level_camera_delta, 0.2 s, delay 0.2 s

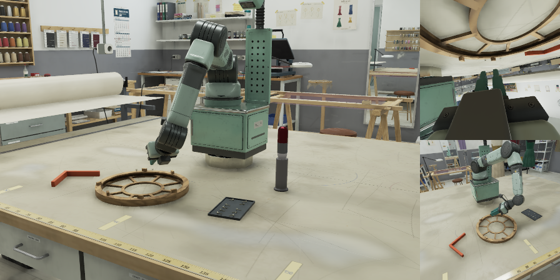R -188 376 1392, -34 55 76, -91 0 -41, 15. Camera 465, 0 22 98, 100 0 0

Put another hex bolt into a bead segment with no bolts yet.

R555496441475481486504
